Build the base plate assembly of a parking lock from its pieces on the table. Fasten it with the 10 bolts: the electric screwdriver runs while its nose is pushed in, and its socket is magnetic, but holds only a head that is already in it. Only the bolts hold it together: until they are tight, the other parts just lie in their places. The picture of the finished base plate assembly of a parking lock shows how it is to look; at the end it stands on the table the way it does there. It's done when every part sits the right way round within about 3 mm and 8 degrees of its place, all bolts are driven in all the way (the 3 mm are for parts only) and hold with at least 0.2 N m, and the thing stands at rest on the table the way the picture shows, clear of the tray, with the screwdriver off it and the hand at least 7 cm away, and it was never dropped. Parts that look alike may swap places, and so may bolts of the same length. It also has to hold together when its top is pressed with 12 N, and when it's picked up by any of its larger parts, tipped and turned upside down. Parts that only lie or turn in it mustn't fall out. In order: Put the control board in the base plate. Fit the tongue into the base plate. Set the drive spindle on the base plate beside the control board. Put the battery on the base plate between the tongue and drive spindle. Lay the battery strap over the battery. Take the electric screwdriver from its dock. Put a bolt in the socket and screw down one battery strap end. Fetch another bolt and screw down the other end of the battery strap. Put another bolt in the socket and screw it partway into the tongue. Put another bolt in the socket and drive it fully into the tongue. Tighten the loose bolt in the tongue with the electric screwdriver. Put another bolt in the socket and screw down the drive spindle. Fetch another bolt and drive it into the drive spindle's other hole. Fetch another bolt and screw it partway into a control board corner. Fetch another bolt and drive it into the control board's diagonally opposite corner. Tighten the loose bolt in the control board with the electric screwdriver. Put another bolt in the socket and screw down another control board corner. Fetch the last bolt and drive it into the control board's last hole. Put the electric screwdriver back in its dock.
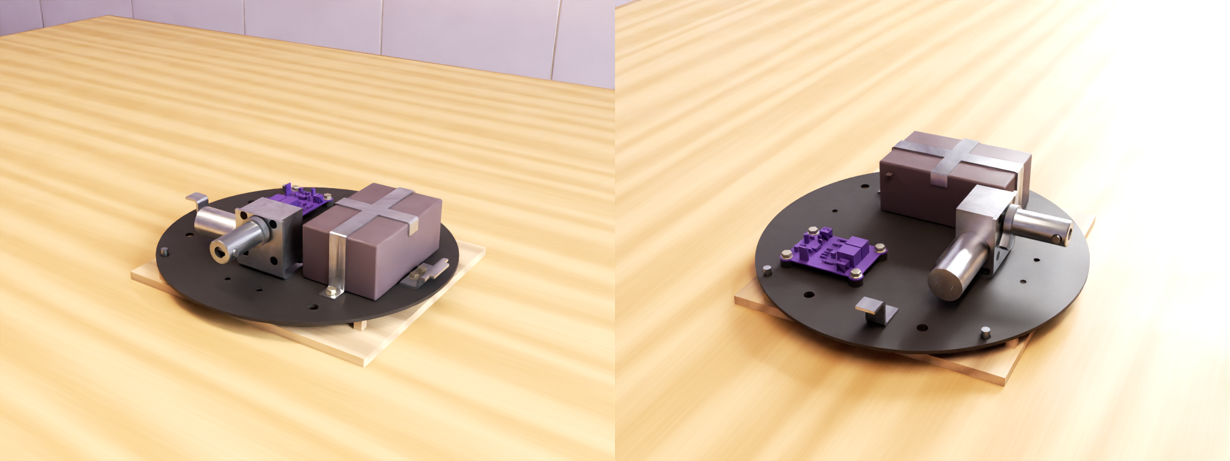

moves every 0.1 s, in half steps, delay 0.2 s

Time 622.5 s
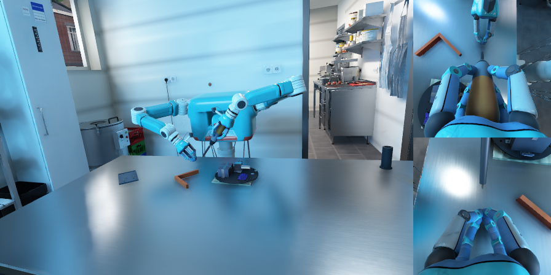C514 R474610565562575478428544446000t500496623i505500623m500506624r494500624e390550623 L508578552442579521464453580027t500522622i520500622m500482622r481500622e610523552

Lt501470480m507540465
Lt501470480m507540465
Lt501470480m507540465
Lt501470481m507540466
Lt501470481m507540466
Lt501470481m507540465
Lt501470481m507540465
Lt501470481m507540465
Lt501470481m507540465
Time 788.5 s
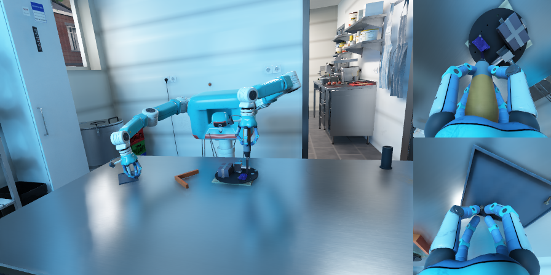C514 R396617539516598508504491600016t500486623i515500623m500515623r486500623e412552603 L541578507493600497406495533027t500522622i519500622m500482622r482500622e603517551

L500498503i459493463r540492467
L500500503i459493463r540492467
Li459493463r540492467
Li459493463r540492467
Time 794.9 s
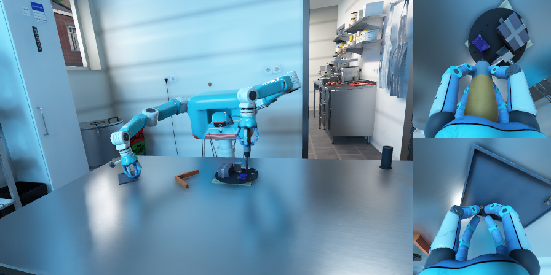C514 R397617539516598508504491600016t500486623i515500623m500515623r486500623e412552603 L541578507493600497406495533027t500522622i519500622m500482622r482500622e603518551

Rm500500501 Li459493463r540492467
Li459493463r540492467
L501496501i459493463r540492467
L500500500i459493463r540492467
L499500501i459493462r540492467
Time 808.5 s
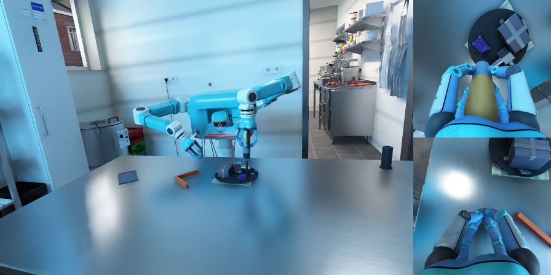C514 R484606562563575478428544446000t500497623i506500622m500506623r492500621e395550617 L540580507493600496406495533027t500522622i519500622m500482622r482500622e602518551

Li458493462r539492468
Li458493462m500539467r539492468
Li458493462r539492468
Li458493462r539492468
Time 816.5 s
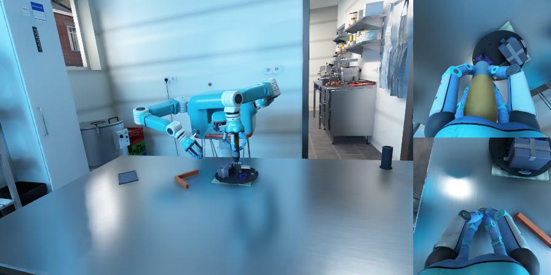C514 R484606562563575478428544446000t500497623i506500622m500506623r492500621e395550617 L526580497501600502405500532027t500522622i519500622m500482622r482500622e577524548

Li458493461r539491469
Li458493461r539491469
Li458493461r539491469
Li458493461r539491469
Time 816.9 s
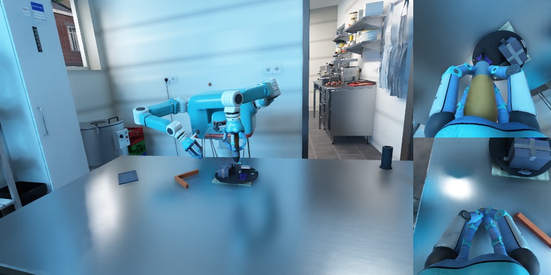C514 R484606562563575478428544446000t500497623i506500622m500506623r492500621e395550617 L526580497501600502405500532027t500522622i519500622m500482622r482500622e577524548

L500504503i458493461r539491469
Li458493461r539491469
Li458493461r539491469
L501504501i458493461r539491469
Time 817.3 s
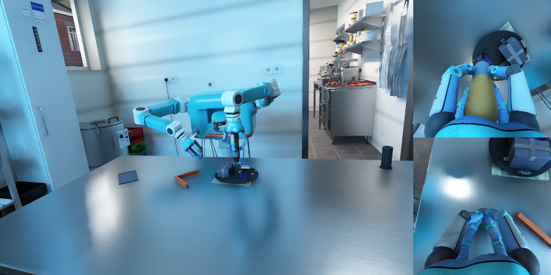C514 R484606562563575478428544446000t500497623i506500622m500506623r492500621e395550617 L526580497501600502405500532027t500522622i519500622m500482622r482500622e577524548

L501506501i458493461r539491469
Lt500474484i458493461r539491469
Li458493461r539491469
Li458493461m501540464r539491469
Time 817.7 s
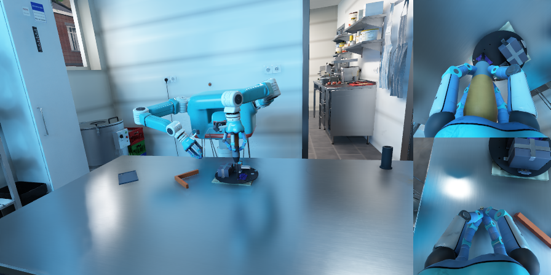C514 R484606562563575478428544446000t500497623i506500622m500506623r492500621e395550617 L526580497501600502405500532027t500522622i519500622m500482622r482500622e577524548

L501506504i458493461m501540464r539491469
Li458493461m501540464r539491469
Li458493461m501540464r539491469
Li458493461m501540464r539491469
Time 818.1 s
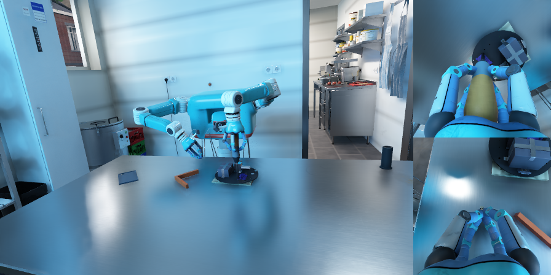C514 R484606562563575478428544446000t500497623i506500622m500506623r492500621e395550617 L526580497500600502405500532027t500522622i519500622m500482622r482500622e577524548

L501506501i458493461m501541462r539491469
Li458493461m501541463r539491469
Li458493461m501539467r539491469
Li458493460m501539467r539491469
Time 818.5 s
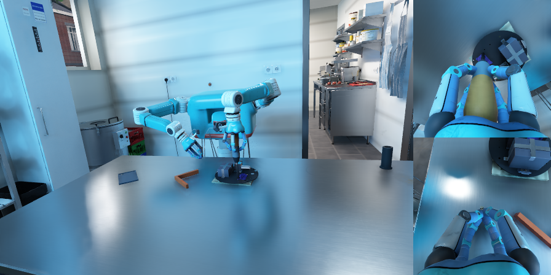C514 R484606562563575478428544446000t500497623i506500622m500506623r492500621e395550617 L526580497500600502405500532027t500522622i520500622m500482622r482500622e577524547

Li458493460m501540466r539491469
Li458493461m501540465r539491469
Li458493460m501540465r539491469
Li458493460m501540465r539491469
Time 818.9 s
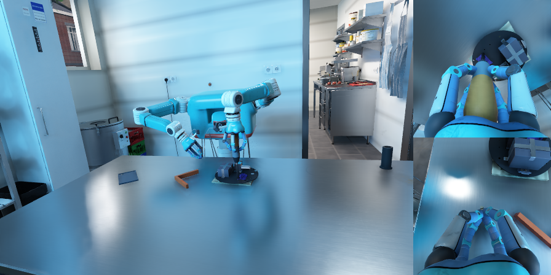C514 R484606562563575478428544446000t500497623i506500622m500506623r492500621e395550617 L526580497500600502405500532027t500522622i520500622m500482622r482500622e577524547

Li458493460m501540466r539491469
Li458493460m501540466r539491469
Li458493460m501540465r539491469
Li458493460m501540465r539491469
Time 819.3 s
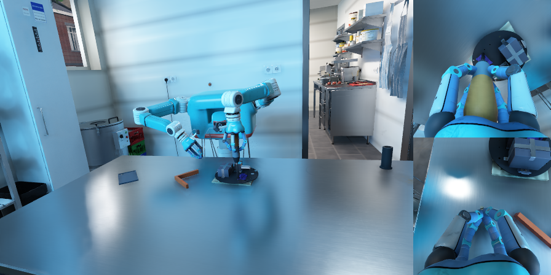C514 R484606562563575478428544446000t500497623i506500622m500506623r492500621e395550617 L526580497500600502405500532027t500522622i520500622m500482622r482500622e577524547

Li458493460m501540465r539491469
Li458493460m501540466r539491469
Li458493460m501540466r539491469
Li458493460m501540465r539491469
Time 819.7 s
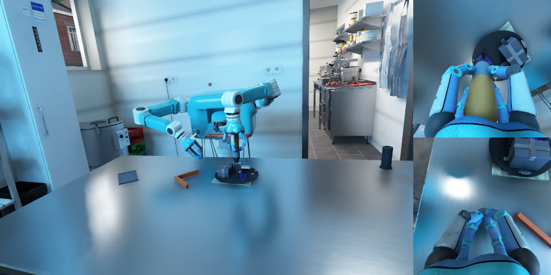C514 R484606562563575478428544446000t500497623i506500622m500506623r492500621e395550617 L526580497500600502405500532027t500522622i520500622m500482622r482500622e577524547

Li458493460m501540465r539491469
Li458493460m501540465r539491469
Li458493460m501540466r539491469
Li458493460m501540466r539491469
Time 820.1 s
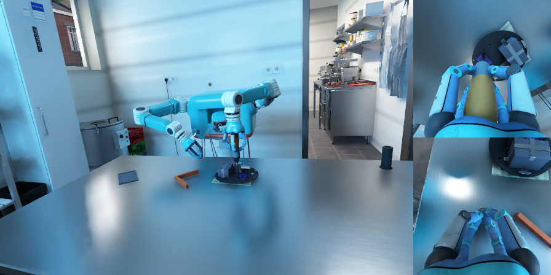C514 R484606562563575478428544446000t500497623i506500622m500506623r492500621e395550617 L526580497500600502405500532027t500522622i520500622m500482622r482500622e577524547

Li458493460m501540465r539491469
Li458493460m501540465r539491469
Li458493460m501540465r539491469
Li458493460m501540465r539491469
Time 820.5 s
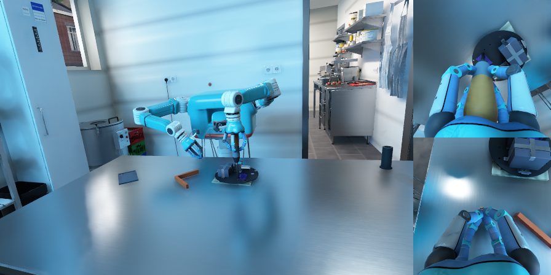C514 R484606562563575478428544446000t500497623i506500622m500506623r492500621e395550617 L526580497500600502405500532027t500522622i520500622m500482622r482500622e577524547

Li458493460m501540465r539491469
Li458493460r539491469
Li458493460m501540465r539491469
Li458493460m501540465r539491469
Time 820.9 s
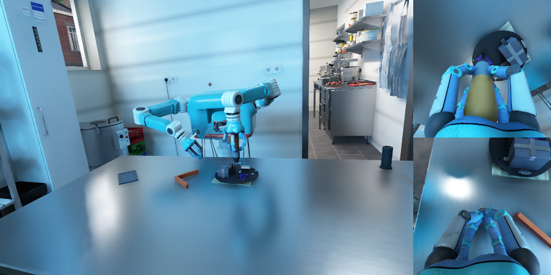C514 R484606562563575478428544446000t500497623i506500622m500506623r492500621e395550617 L526580497500600502405500532027t500522622i520500622m500482622r482500622e577524547

Li458493460m501540465r539491469
Li458493460m501540465r539491469
Li458493460m501540465r539491469
Li458493460m501540465r539491469
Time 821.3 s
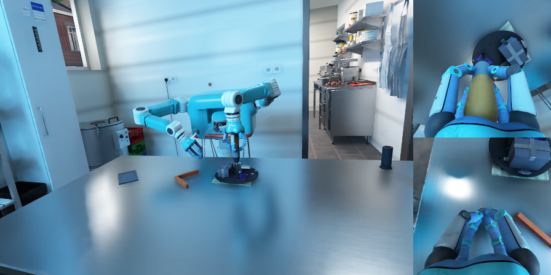C514 R484606562563575478428544446000t500497623i506500622m500506623r492500621e395550617 L526580497500600502405500532027t500522622i520500622m500482622r482500622e577524547

Li458494460m501540465r539491469
Li458494460m501540465r539491469
Li458494460m501540465r539491469
Li458494460m501540465r539491469
Li458494460m501540465r539491469
Li458494460m501540465r539491469
Li458494460m501540465r539491469
Li458494460m501540465r539491469
Li458494460m501540465r539491469
Li458494460m501540465r539491469
Li458494460m501540465r539491469
Li458494460m501540466r539491469
Li458494459m501540465r539491469
Li458494460m501540465r539491469
Li458494460m501540465r539491469
Li458494459m501540465r539491469
Li458494459m501540465r539491469
Li458494459m501540465r539491469
L500496503i458494459m501540465r539491469
L499484501i458494459m501540465r539491469
L497466500i458494459m501540465r539491469
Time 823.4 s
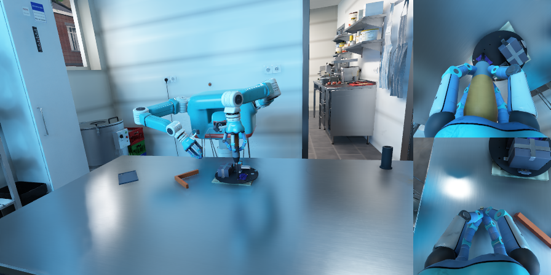C514 R484606562563575478428544446000t500497623i506500622m500506623r492500621e395550617 L526580497500600502405500532027t500522622i519500622m500482622r482500622e577524548

L496442499i458494459m501540464r539491469
L494438514500500506500i458494459m501540465r539491469
L490452535504500513500i458494459m501540465r539491469
L490470558505500520500i458494459m501540465r539491469e561472505
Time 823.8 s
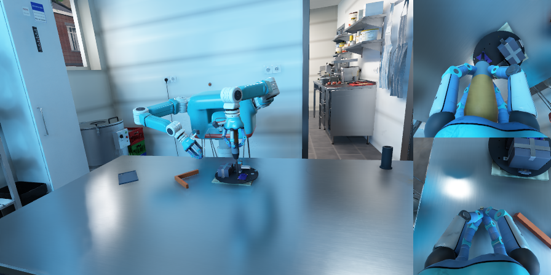C514 R484606562563575478428544446000t500497623i506500622m500506623r492500621e395550617 L525572497500600502405500532027t500522622i520500622m500482622r482500622e576520549

L486488580507500527500i458494459m501540464r539491469
L488496596508500531500i458494459m501540464r539491469
L489498597510498533500i458494459m501540464r539491469
L489500597510498533500i458494459m501540465r539491469
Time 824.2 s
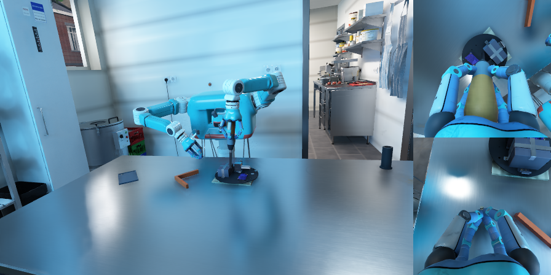C514 R484606562563575478428544446000t500497623i506500622m500506623r492500621e395550617 L522568513481598507408479532027t500522622i519500622m500482622r482500622e592516550

L485500596510500533500i458494459m501540465r539491469e569506513
L485500596510500533500i458494459m501540464r539491469
L486500597510500533500i458494459m501540464r539491469
L488502590510500530500i458494459m501540464r539491469
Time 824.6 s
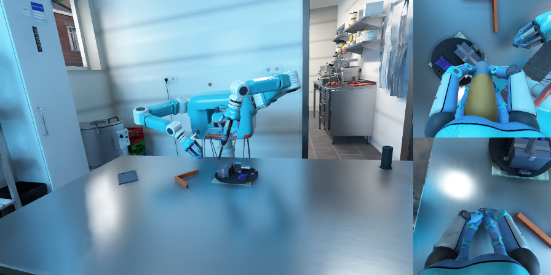C514 R484606562563575478428544446000t500497623i506500622m500506623r492500621e395551617 L518569532460591512414459530027t500522622i519500622m500482622r482500622e608517553

L486508578508500526500i458494459m501540464r539491469
L485512556505500517500i458494459m501540464r539491469
L486516531503500509500i458494459m501540464r539491469
L490512513i458494459m501540464r539491469
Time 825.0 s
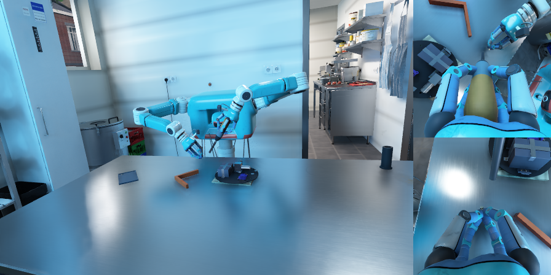C514 R484606562563575478428544446000t500497623i506500622m500506623r492500621e395551617 L515571550443580517424440526027t500522622i519500622m500482622r482500622e616521555

Li458494459m501540465r539491469
Li458494459m501540465r539491469
Li458494459m501540464r539491469
Li458494459m501540464r539491469
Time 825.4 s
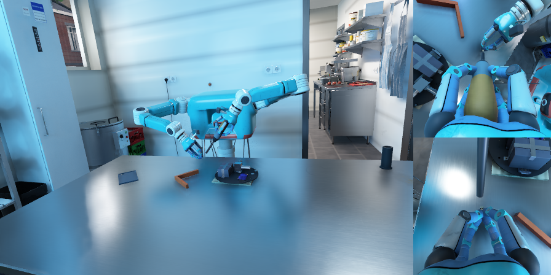C514 R484606562563575478428544446000t500497623i506500622m500506623r492500621e395551617 L513573552441579518425439526027t500522622i519500622m500482622r482500622e615522554

Li458494459m501540464r539491469
Li458494459m501540465r539491470
Li458494459m501540465r539491470
Li458494459m501540464r539491469
Li458494459m501540464r539491469
Li458494459m501540464r539491469
Li458494459m501540465r539491470
Li458494459m501540465r539491470
Li458494459m501540464r539491469
Li458494459m501540464r539491469
Li458494459m501540464r539491469
Li458494459m501540465r539491470
Li458494459m501540465r539491470
Li458494459m501540465r539491470
Li458494459m501540464r539491469
Li458494459m501540464r539491469
Li458494459m501540465r539491470
Li458494459m501540465r539491470
Li458494459m501540465r539491470
Li458494459m501540464r539491469
Li458494459m501540464r539491469
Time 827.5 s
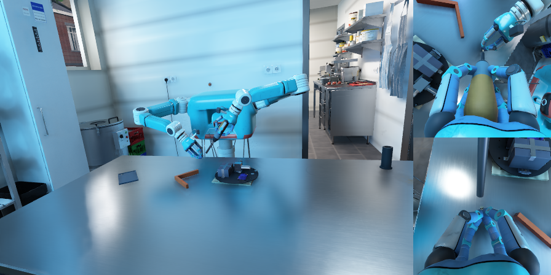C514 R484606562563575478428544446000t500497623i506500622m500506623r492500621e395551617 L513573552441579518425439526027t500522622i519500622m500482622r482500622e615522554

Li458494459m501540465r539491470
Li458494459m501540465r539491470
Li458494459m501540465r539491470
Li458494458m501540464r539491469
Li458494458m501540464r539491469
Li458494459m501540465r539491470
Li458494459m501540465r539491470
L497498503500498503500i458494459m501540465r539491470e497494500
L490502504i458494458m501540464r539491469
L487506504499500501500i458494458m501540464r539491469
L489508503i458494458m501540464r539491469
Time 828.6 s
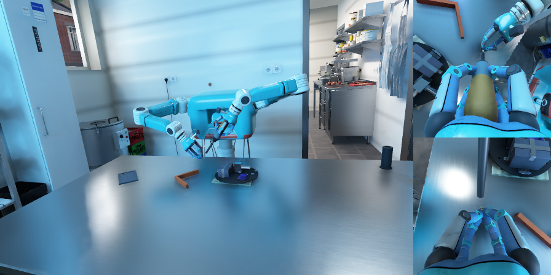C514 R484606562563575478428544446000t500497623i506500622m500506623r492500621e395550617 L512574552440578517426438525027t500522622i519500622m500482622r482500622e614521554

L491504503i458494459m501540465r539491470
L493502504i458494459m501540465r539491470
L496502504i458494458m501540464r539491469
L497500503i458494458m501540464r539491469
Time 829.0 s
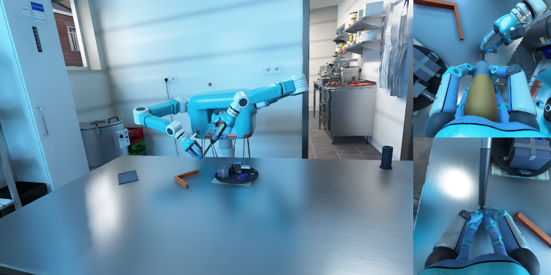C514 R484606562563575478428544446000t500497623i506500622m500506623r492500621e395550617 L510576553440578517426438526027t500522622i519500622m500482622r482500622e612522553

L499498501503496500500i458494458m501540464r539491469
L500498503507488499500i458494459m501540465r539491470
L499498504517474495500i458494459m501540465r539491470
L499498504528460489500i458494459m501540465r539491470
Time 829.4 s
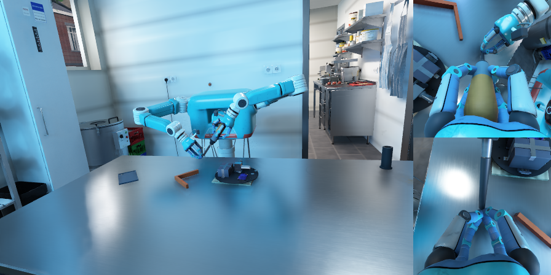C514 R484606562563575478428544446000t500497623i506500622m500506623r492500621e395550617 L509577553440578517425438523027t500522622i519500622m500482622r482500622e612522552

L499496504535452488500i458494458m501540464r539491469
R501494501 L500496503535448488500i458494458m501540464r539491469
L500496503535448488500i458494459m501540465r539491470e490476507
L500494503535448488500i458494458m501540465r538491470
